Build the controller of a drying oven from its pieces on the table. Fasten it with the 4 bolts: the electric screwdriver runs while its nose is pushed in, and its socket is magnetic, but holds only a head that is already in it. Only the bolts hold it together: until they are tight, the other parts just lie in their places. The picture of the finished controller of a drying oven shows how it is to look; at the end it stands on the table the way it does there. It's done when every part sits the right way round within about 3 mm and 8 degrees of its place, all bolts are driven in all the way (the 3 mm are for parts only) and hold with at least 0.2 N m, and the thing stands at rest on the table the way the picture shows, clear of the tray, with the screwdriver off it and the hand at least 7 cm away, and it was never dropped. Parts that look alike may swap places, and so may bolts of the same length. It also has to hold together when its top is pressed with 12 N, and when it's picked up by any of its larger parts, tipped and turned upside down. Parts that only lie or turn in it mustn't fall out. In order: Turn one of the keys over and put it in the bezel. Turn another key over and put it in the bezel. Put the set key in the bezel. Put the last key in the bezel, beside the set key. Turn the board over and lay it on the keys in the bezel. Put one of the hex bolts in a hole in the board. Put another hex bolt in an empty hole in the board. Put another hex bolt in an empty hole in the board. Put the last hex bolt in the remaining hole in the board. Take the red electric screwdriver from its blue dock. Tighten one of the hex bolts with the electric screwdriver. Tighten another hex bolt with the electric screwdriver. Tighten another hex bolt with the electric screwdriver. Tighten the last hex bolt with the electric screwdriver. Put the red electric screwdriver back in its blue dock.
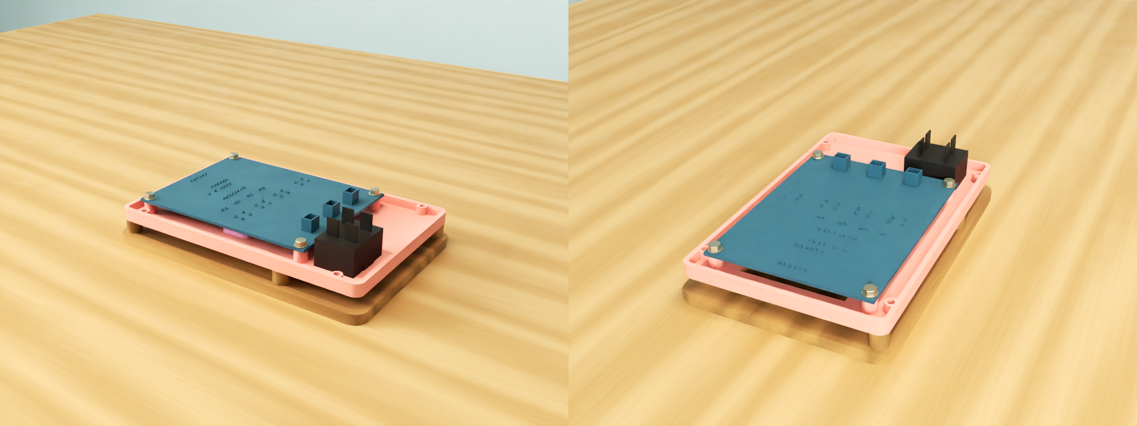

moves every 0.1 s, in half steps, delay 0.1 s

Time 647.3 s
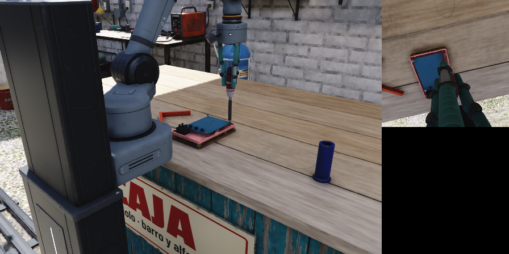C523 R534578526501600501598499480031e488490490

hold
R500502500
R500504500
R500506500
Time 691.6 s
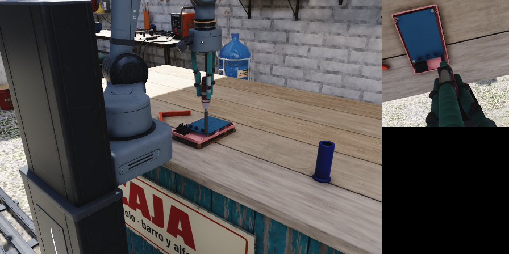C523 R511580501501600502598499480030e463482473

R500500500
R500498500
R500498500
hold
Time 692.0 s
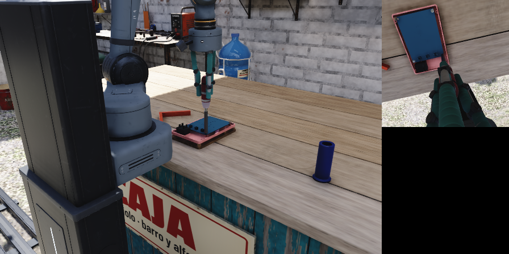C523 R511579501501600502598499480030e463482473

R500496500
hold
R500498500
hold
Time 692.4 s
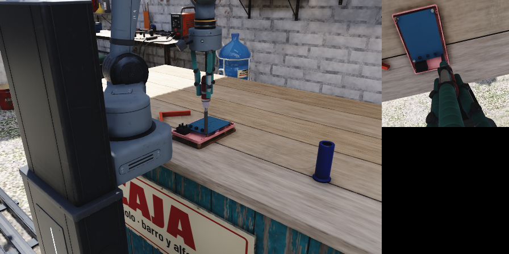C523 R511579501501600502598499480030e463482473

hold
hold
R500500500
R500502500
R500502500
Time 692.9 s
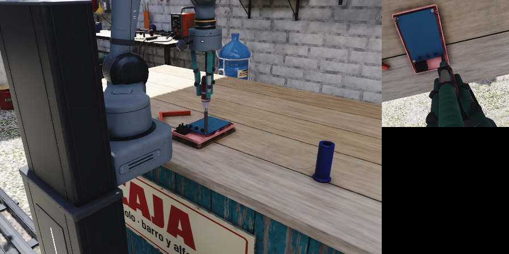C523 R511579501501600502598499480030e463482473

R500502500
R500504500
R500506500
R500508500
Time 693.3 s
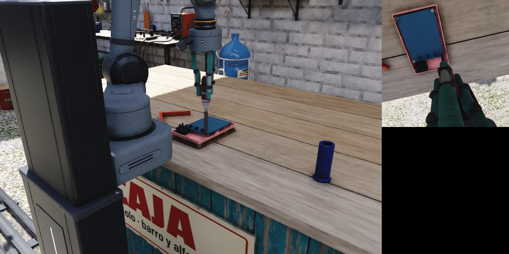C523 R511579501501600502598499480030e463482473

R499508499
hold
R500506500
hold
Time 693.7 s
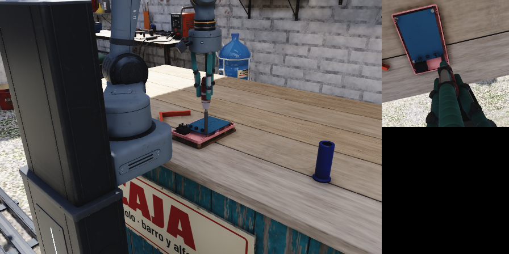C523 R511580501501600502598499480030e463482473

R500506503
hold
R500506500
hold
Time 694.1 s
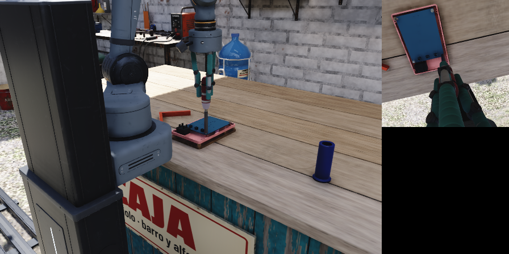C523 R511580501501600502598499480030e464482473

R500506500
R500506500
hold
hold
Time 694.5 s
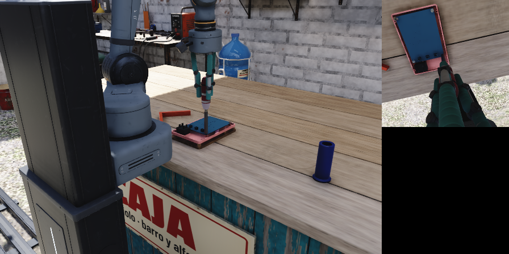C523 R511580501501600502598499480030e464482473

R500506500
hold
R499506501
hold
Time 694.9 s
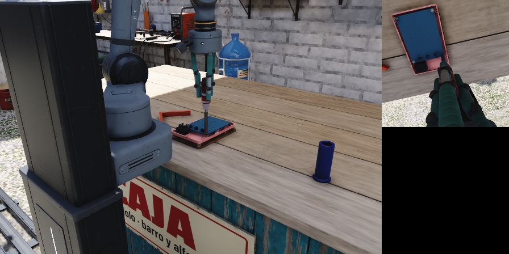C523 R511580501501600502598499480030e464482473

R499508501
R500508500500500500500
hold
hold
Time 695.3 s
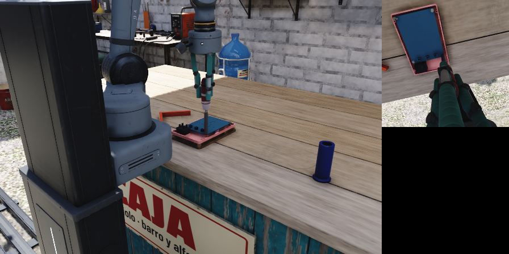C523 R511581501501600502598499480030e464482473

hold
hold
R500506500
R500508500
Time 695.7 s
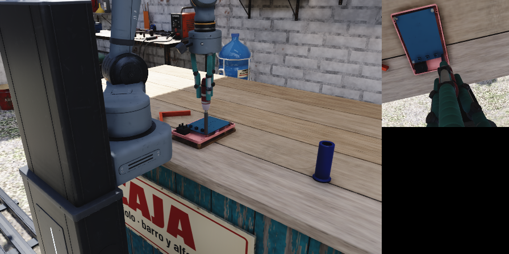C523 R511581501501600502598499480030e464482473

hold
hold
hold
hold
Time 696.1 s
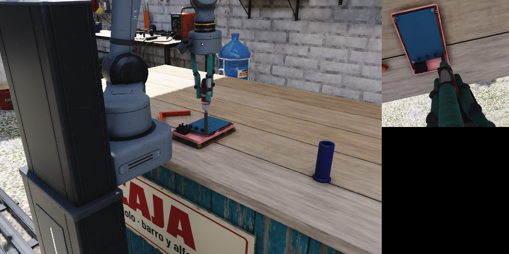C523 R511581501501600502598499480030e464482473

R499506501
hold
hold
hold
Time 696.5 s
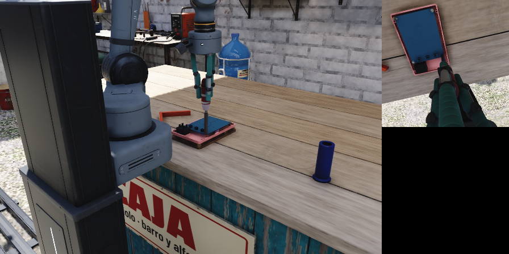C523 R511581501502600502598499480030e464482473

hold
hold
hold
hold
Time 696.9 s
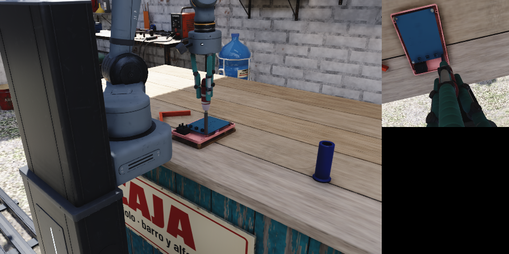C523 R511581501502600502598499480030e464482473

hold
hold
hold
hold
hold
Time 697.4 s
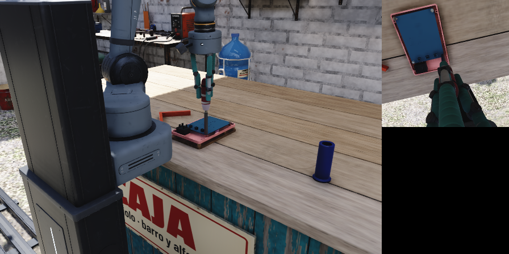C523 R511581501502600502598499480030e464482473

hold
hold
hold
hold
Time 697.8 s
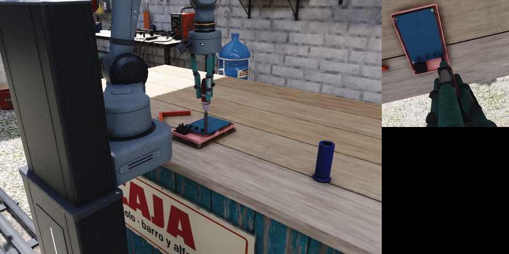C523 R511581501502600502598499480030e464482473

hold
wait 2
R500502500
R500500503499500501500
R499498510493500499500
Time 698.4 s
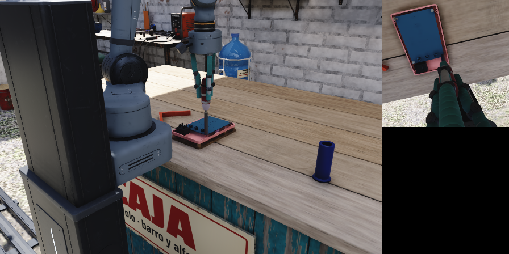C523 R511581501501600502598499480030e464482473

R499498518487500499500
R499502527482500499500
R499502533479500499500
R499504535480500497500
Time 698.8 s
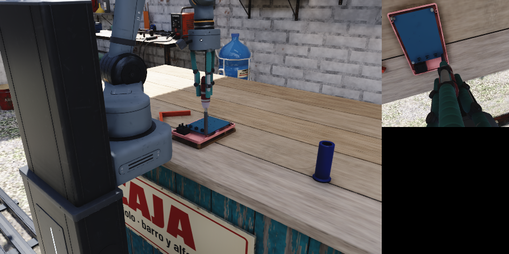C523 R511580505502599488598496480030e467483478

R499506535480500497500
R497506534480498497500
R496508533479498499500
R496510530480500497500
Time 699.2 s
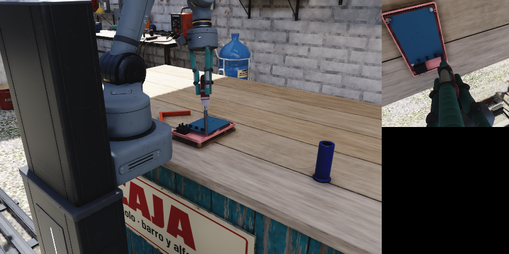C523 R511581512504595470598490481030e472488491

R496510527480500497500
R497510525484500499500
R499510521486500500500
R500504511492500500500
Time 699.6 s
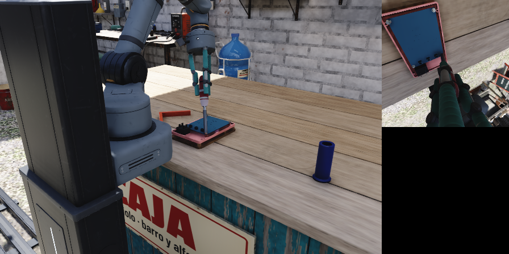C523 R510583518505590456597486483030e476495503

R499498504
R499492499
R500488497
R503488497
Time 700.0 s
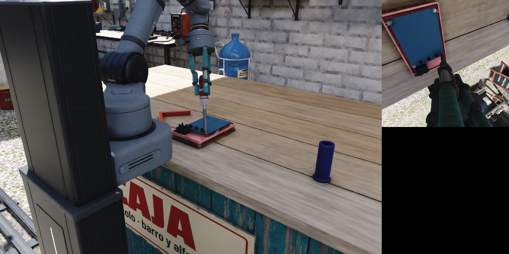C523 R510583519505589454598486483030e477496506

R503492500
hold
R500498500
R500498500499500499500
hold
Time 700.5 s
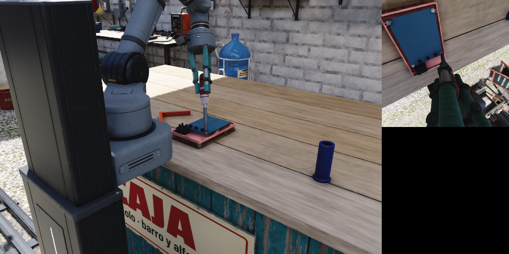C523 R510582519505588454598486483030e478496506

hold
hold
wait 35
R500496500
R500490500
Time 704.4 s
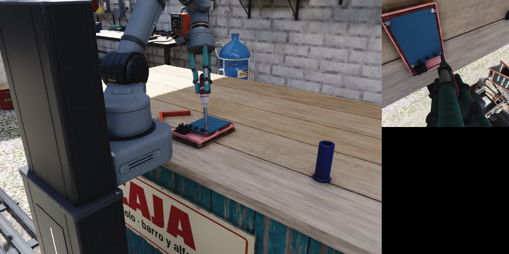C523 R510582519505588453597485483030e477496506

R501482510506500500500
R504474521513500501500
R511468537520500503500
R517466551528500503500
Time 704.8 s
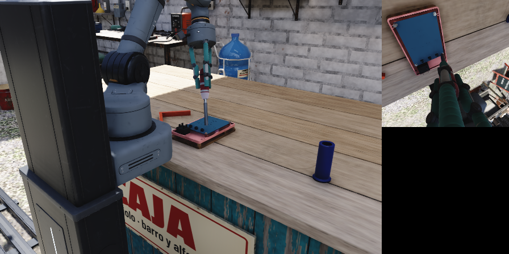C523 R511577522505591459598487482030e477495504

R520466562534500503500
R520466568540500503500
R518476567537500503500
R518486558533500501500
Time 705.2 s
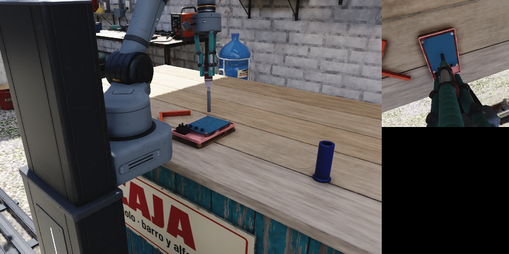C523 R514571534503598480598493480030e479492500

R514502545523500500500
R507514530514500500500
R501520516508500500500
R499518504
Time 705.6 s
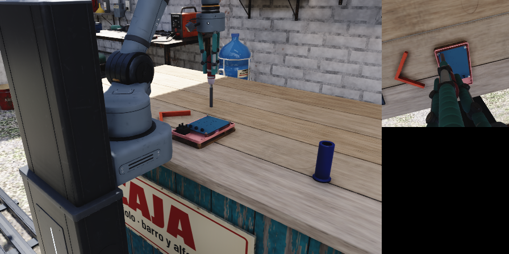C523 R517572544502600499598498479030e481492498

R499510499
hold
hold
hold
hold
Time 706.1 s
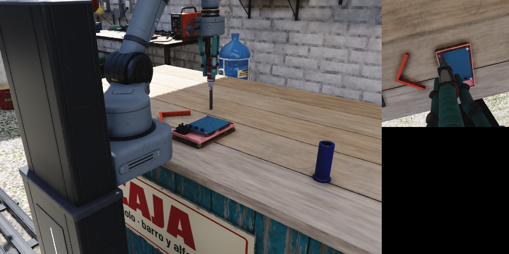C523 R517574544502600499598498479030e480492498

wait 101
R497500500
R493504501e492506503
R490508501
R484510501
R484510501
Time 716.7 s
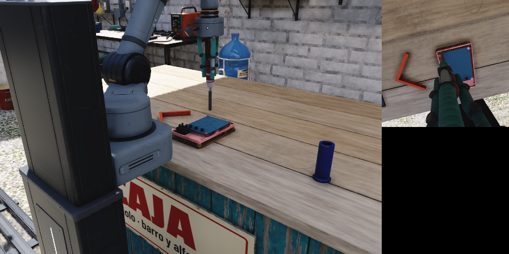C523 R516575545502600500598498479030e479493499

R489510500
R493506499501500501500
R496504499
hold
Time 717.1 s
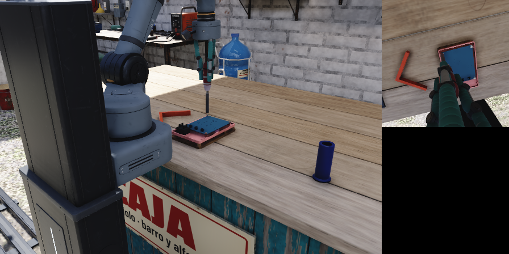C523 R514577545501600500598499479030e477492499

hold
hold
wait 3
R499500501
hold
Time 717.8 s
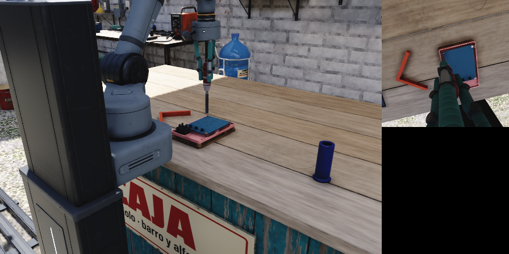C523 R513577545501600500598499479030e477492498

R499502501
R500502500
R500502497
R500502497
